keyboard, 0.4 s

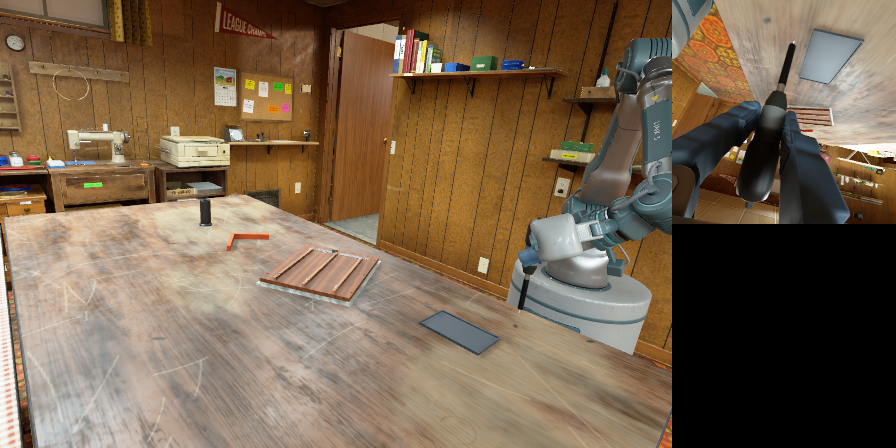R 411 257 725, -44 63 64, -82 0 -57, 30. Base. Camera 1213, 2 28 96, 100 -7 0

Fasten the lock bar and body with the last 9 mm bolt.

> a1 w1 x9 B 0 -68 0.1
